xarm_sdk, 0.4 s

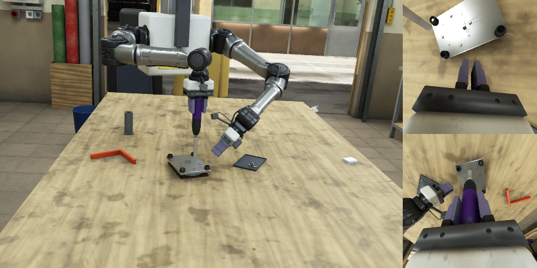R 612 -120 258, 0 1 -100, -5 -100 -1, 32. L 562 -7 69, -4 -68 -74, -83 44 -36, 10. Base. Camera 1943 -690 633, -87 39 -31, 39 92 6
right.set_servo_cartesian([612.0, -119.9, 258.4, -179.5, 0.2, -2.7])
right.set_gripper_position(288)
left.set_servo_cartesian([561.6, -6.7, 69.5, -154.0, -35.1, -133.5])
left.set_gripper_position(90)
base.move(0.0, 0.0, 0.0)

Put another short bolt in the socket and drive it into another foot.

right.set_servo_cartesian([612.4, -119.9, 259.7, -179.5, 0.2, -2.7])
right.set_gripper_position(0)
left.set_servo_cartesian([575.3, 50.0, 64.7, -154.0, -11.4, -152.8])
left.set_gripper_position(127)
base.move(-0.1, -0.1, 0.0)
